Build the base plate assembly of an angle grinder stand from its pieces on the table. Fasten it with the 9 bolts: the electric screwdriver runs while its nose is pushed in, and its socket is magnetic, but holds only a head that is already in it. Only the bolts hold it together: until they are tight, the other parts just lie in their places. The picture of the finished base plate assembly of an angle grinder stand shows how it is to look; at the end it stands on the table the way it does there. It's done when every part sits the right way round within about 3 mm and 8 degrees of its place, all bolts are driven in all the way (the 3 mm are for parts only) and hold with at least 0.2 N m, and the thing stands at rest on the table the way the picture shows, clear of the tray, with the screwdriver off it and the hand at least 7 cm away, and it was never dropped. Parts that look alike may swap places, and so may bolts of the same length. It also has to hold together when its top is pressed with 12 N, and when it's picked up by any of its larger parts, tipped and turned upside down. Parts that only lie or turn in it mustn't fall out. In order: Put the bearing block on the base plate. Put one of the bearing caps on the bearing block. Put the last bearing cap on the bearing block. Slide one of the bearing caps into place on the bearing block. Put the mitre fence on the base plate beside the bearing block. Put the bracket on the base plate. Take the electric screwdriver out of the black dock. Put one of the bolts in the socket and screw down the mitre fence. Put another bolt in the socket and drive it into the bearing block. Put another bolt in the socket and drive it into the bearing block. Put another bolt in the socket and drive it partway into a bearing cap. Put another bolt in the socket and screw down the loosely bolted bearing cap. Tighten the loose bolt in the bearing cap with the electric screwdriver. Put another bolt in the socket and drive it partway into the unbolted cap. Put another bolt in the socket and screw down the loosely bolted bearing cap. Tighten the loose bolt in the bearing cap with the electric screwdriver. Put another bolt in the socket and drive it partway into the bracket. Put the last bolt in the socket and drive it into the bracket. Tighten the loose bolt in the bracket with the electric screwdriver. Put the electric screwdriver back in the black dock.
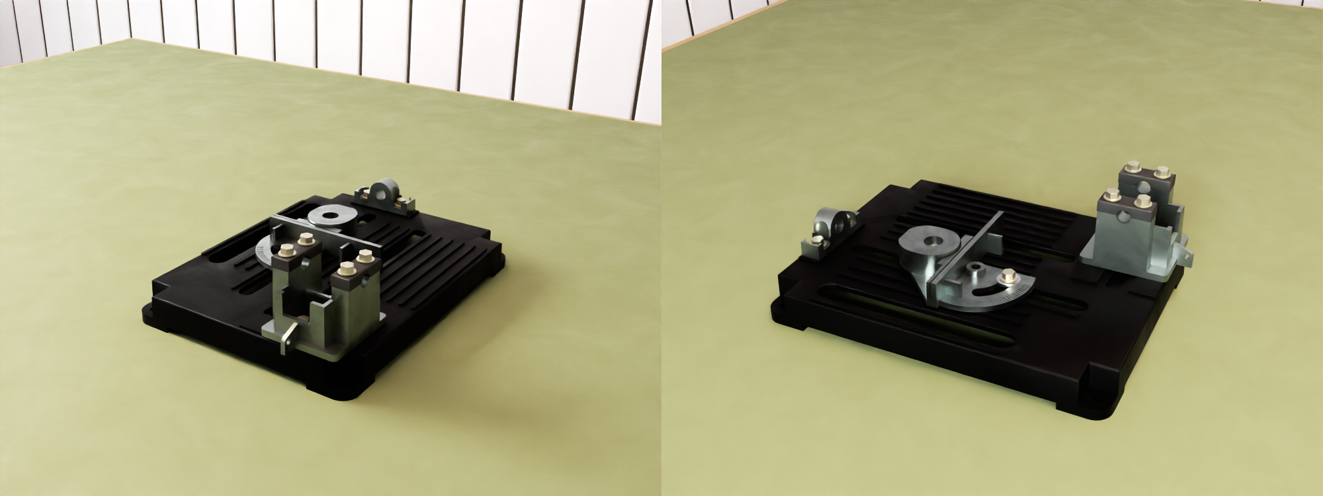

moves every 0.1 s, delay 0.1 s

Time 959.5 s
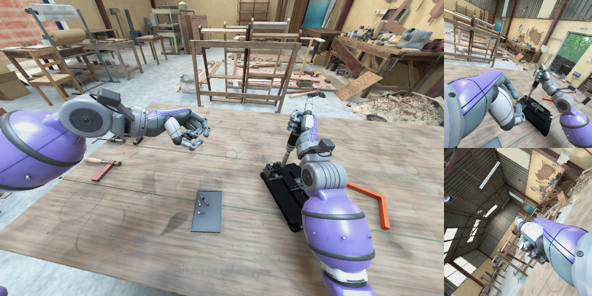C542 R548556352437487577578487561000t554600578i522535561m505532559r489529555e561603236 L491556316577558471461506408004t518467606i518438608m506457574r490460566e387555266 E510542

hold
R501504501
hold
hold
hold
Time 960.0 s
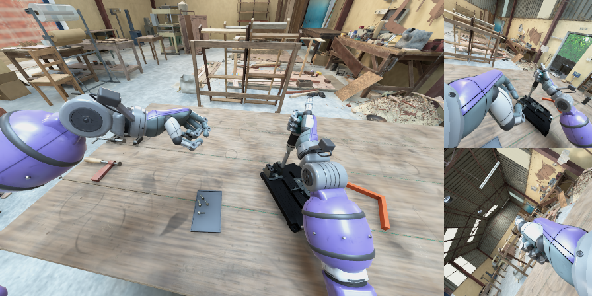C542 R548556353437487577578487562000t554600578i522535561m505531559r489529555e561603236 L491556316577558471461506408004t518467606i518438608m506457574r490460566e387555266 E510542

hold
hold
hold
hold
hold
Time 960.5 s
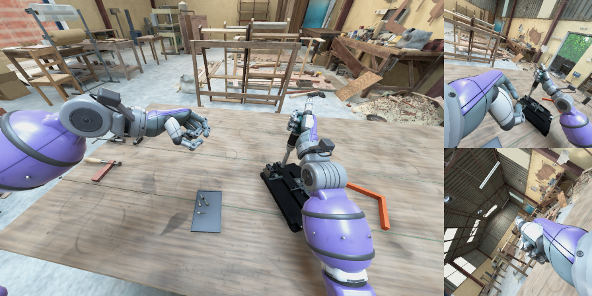C542 R548556353437487577578487561000t554600578i522535561m505531559r489529555e561603236 L491556316577558471461506408004t518467606i518438608m506457574r490460566e387555266 E510542

hold
hold
hold
hold
hold
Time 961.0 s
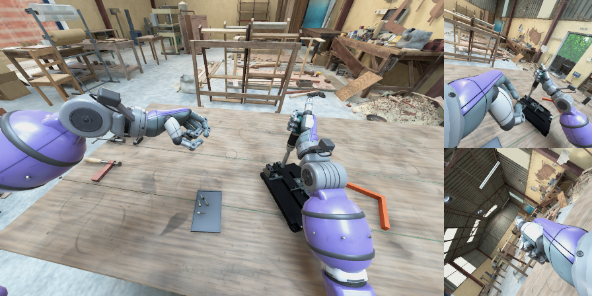C542 R548556353437487577578487561000t554600578i522535561m505531559r489529555e561603236 L491556316577558471461506408004t518467606i518438608m506457574r490460566e387555266 E510542

hold
hold
hold
hold
hold
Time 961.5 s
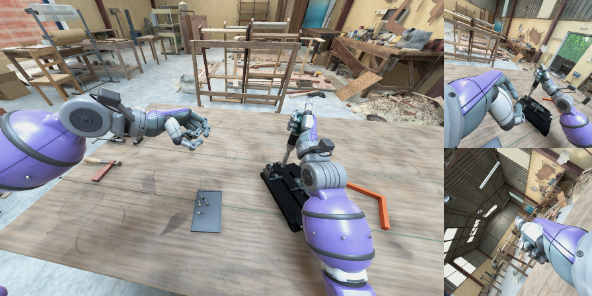C542 R548556353437487577578487561000t554600578i522535561m505531559r489529555e561603236 L491556316577558471461506408004t518467606i518438608m506457574r490460566e387555266 E510542

hold
hold
hold
hold
hold
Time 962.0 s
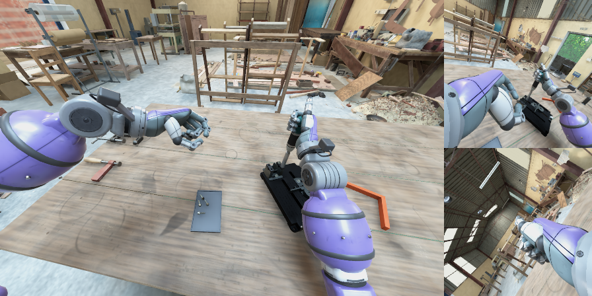C542 R548556353437487577578487561000t554600578i522535561m505531559r489529555e561603236 L491556316577558471461506408004t518467606i518438608m506457574r490460566e387555266 E510542

hold
hold
hold
hold
hold
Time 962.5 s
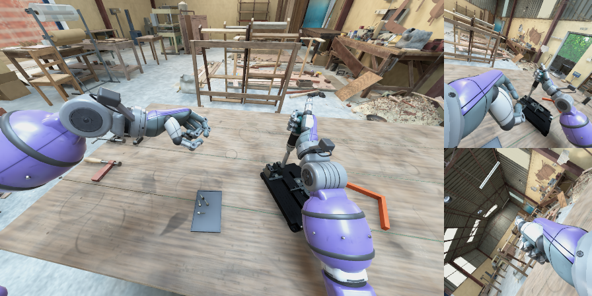C542 R548556353437487577578487561000t554600578i522535561m505531559r489529555e561603236 L491556316577558471461506408004t518467606i518438608m506457574r490460566e387555266 E510542

hold
hold
hold
hold
hold
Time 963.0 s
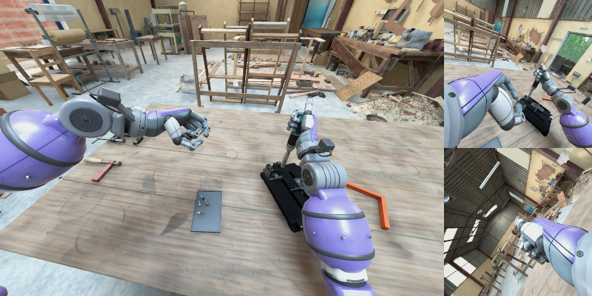C542 R548556353437487577578487561000t554600578i522535561m505531559r489529555e561603236 L491556316577558471461506408004t518467606i518438608m506457574r490460566e387555266 E510542

hold
hold
hold
hold
hold
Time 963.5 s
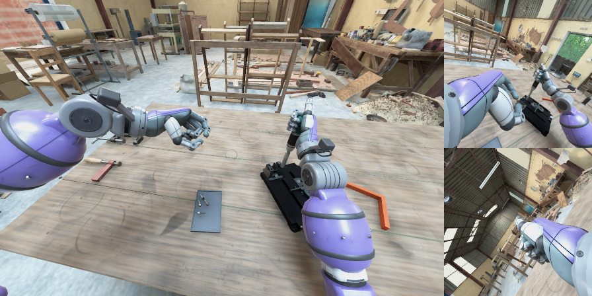C542 R548556353437487577578487561000t554600578i522535561m505531559r489529555e561603236 L491556316577558471461506408004t518467606i518438608m506457574r490460566e387555266 E510542

hold
hold
hold
hold
hold
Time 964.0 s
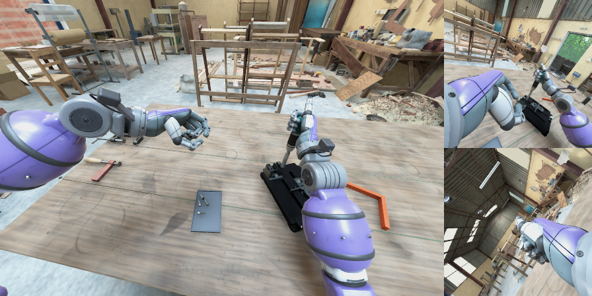C542 R548556353437487577578487561000t554600578i522535561m505531559r489529555e561603236 L491556316577558471461506408004t518467606i518438608m506457574r490460566e387555266 E510542

hold
hold
hold
hold
hold
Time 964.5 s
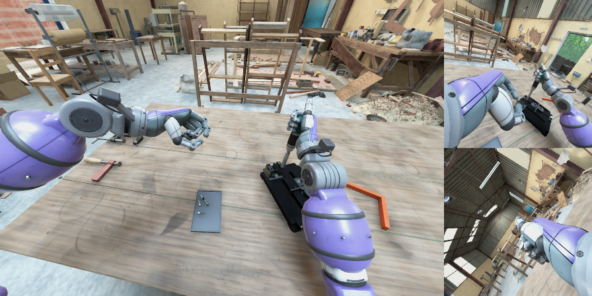C542 R548556353437487577578487561000t554600578i522535561m505531559r489529555e561603236 L491556316577558471461506408004t518467606i518438608m506457574r490460566e387555266 E510542

hold
hold
hold
hold
hold
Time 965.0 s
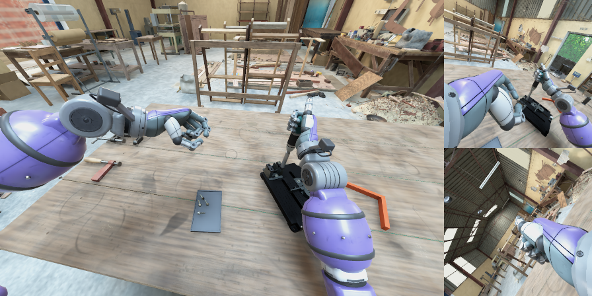C542 R548556353437487577578487561000t554600578i522535561m505531559r489529555e561603236 L491556316577558471461506408004t518467606i518438608m506457574r490460566e387555266 E510542

hold
hold
hold
hold
hold
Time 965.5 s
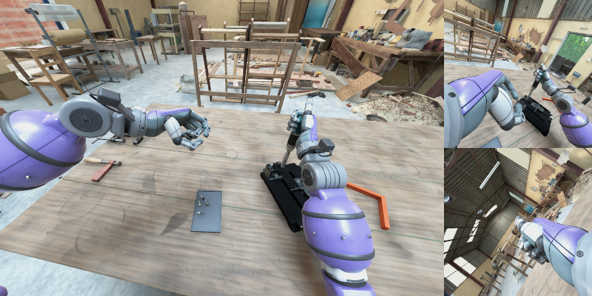C542 R548556353437487577578487561000t554600578i522535561m505531559r489529555e561603236 L491556316577558471461506408004t518467606i518438608m506457574r490460566e387555266 E510542

hold
hold
hold
hold
hold
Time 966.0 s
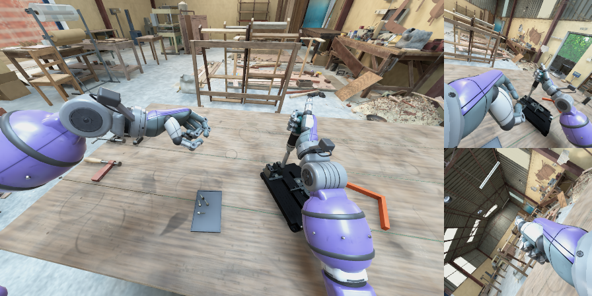C542 R548556353437487577578487561000t554600578i522535561m505531559r489529555e561603236 L491556316577558471461506408004t518467606i518438608m506457574r490460566e387555266 E510542

hold
hold
hold
hold
hold
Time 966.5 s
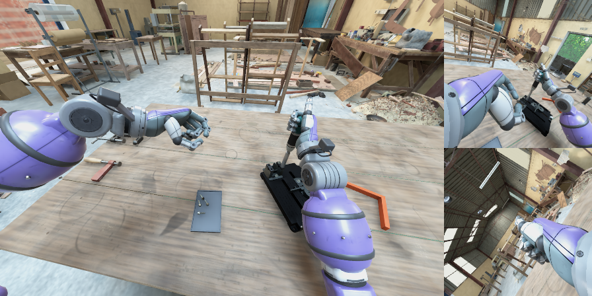C542 R548556353437487577578487561000t554600578i522535561m505531559r489529555e561603236 L491556316577558471461506408004t518467606i518438608m506457574r490460566e387555266 E510542

hold
hold
hold
hold
hold
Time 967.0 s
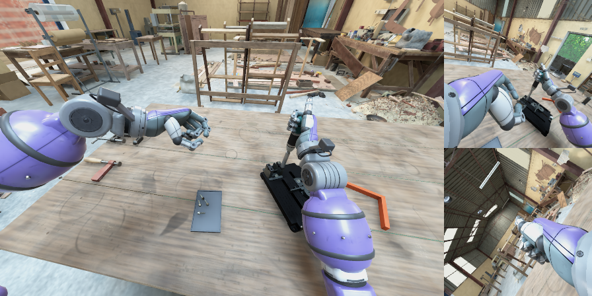C542 R548556353437487577578487561000t554600578i522535561m505531559r489529555e561603236 L491556316577558471461506408004t518467606i518438608m506457574r490460566e387555266 E510542

hold
hold
hold
hold
hold
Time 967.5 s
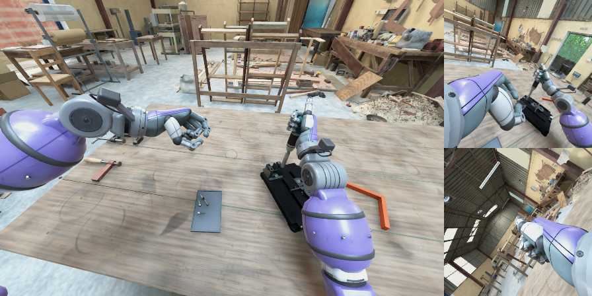C542 R548556353437487577578487561000t554600578i522535561m505531559r489529555e561603236 L491556316577558471461506408004t518467606i518438608m506457574r490460566e387555266 E510542

hold
hold
hold
hold
hold
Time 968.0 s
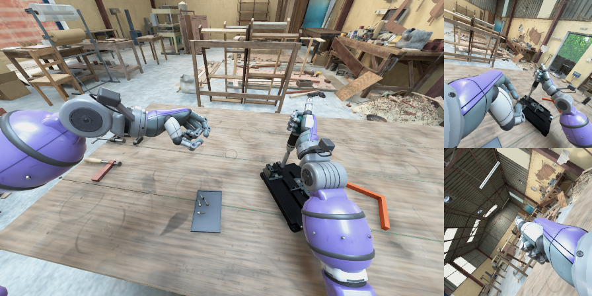C542 R548556353437487577578487561000t554600578i522535561m505531559r489529555e561603236 L491556316577558471461506408004t518467606i518438608m506457574r490460566e387555266 E510542

hold
hold
hold
hold
hold
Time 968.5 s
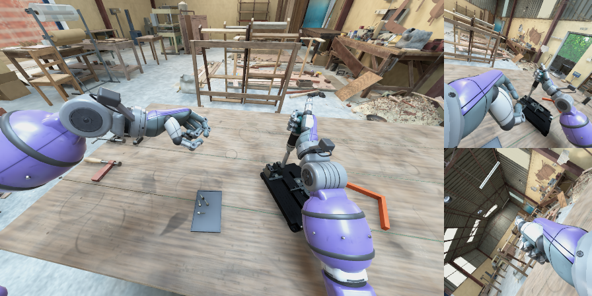C542 R548556353437487577578487561000t554600578i522535561m505531559r489529555e561603236 L491556316577558471461506408004t518467606i518438608m506457574r490460566e387555266 E510542

hold
hold
hold
R500502500 L499506500500500501500
R500498500 L497515500500500502500
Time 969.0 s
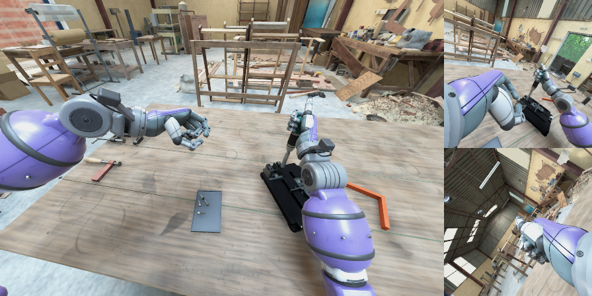C542 R548556353437487577578487561000t554600578i522535561m505531559r489529555e561603236 L491556316576558471461506408004t518467606i518438608m506457574r490460566e387555266 E510542

R500494500500500500500 L494527500501499504500
R500490500 L491538500502498507500
R501482498500499500500 L490544499503498511500
R503477496500498499500 L489547498504497514500
R508470493500496499500 L490548498504497515500
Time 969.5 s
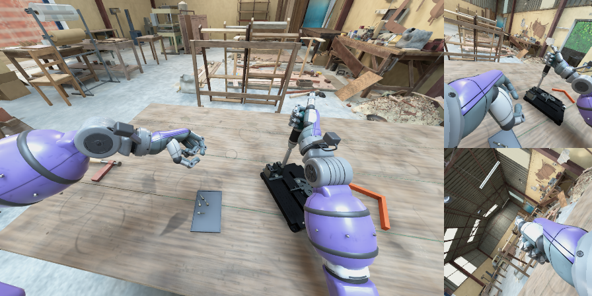C542 R548550352436486576577487562000t554600578i522535561m505531559r489529555e561602238 L486575316569568475463504407004t517467606i518438608m506457574r490460566e384556261 E510542

R513462487500494500500e540485507 L491549499504496517500
R513456481500492500500 L492549499504496518500
R508455478499490499500 L494548499505496519500
R499454476499489499500 L495548499505496520500
R489456476500489499500 L497545498505495520500
